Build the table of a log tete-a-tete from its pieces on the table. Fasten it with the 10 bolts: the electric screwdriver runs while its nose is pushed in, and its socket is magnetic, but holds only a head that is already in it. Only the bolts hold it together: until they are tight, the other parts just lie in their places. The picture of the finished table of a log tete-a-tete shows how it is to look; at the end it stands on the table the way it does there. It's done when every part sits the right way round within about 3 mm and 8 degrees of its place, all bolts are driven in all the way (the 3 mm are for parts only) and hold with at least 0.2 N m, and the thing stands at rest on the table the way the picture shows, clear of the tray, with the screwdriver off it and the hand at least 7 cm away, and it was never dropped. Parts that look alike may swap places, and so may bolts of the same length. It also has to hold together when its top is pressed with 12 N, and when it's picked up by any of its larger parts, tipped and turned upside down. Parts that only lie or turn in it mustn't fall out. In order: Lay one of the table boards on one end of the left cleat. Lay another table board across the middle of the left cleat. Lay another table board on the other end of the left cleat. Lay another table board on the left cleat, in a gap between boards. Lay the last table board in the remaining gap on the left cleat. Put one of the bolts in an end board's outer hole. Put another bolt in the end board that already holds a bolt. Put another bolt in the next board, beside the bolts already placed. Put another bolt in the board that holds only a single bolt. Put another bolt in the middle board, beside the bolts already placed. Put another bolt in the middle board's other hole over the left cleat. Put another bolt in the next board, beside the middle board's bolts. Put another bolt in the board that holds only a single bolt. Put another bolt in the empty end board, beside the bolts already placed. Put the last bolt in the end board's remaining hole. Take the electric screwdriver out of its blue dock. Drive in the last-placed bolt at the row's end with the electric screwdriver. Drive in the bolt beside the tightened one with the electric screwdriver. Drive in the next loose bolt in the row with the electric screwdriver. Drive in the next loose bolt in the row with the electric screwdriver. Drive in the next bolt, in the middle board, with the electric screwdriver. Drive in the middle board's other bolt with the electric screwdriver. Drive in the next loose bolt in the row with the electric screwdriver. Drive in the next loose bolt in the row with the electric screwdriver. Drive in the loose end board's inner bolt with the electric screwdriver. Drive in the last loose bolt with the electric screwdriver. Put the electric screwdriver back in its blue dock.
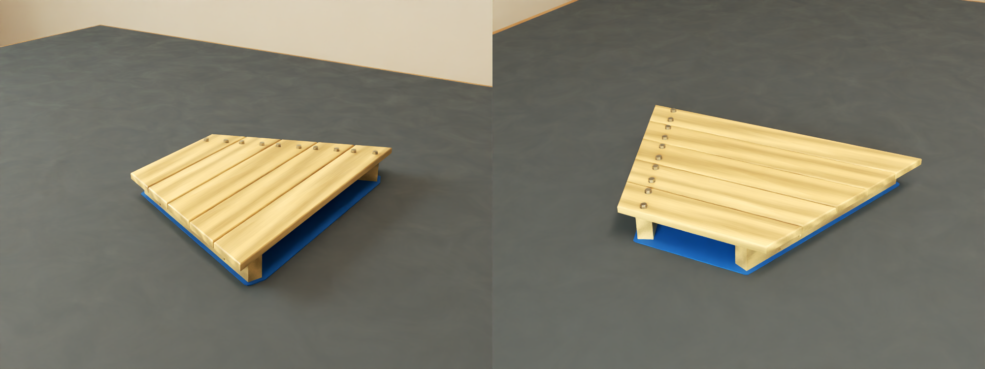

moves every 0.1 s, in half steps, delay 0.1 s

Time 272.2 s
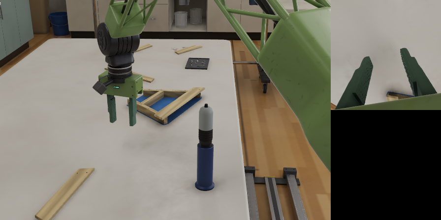C524 R463637538500600501408499539050e508498464

R446506404
R446504404498496500500
R449506406498496500500
R449508406498494500500
R448510404500494500500
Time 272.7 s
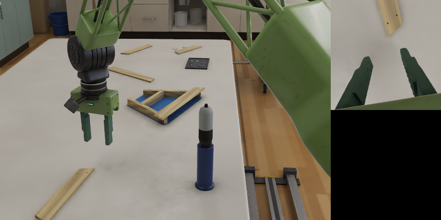C524 R449639512500600501406499535050e498491451

R448516404500496498500
R449520407500496500500
R453522419498496500500
R463524438
R475526460498498500500
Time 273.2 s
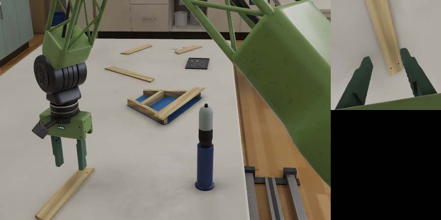C524 R436643489500600501405500531050e486488439

R488522480
R495512493
R498506498500500500500
hold
hold
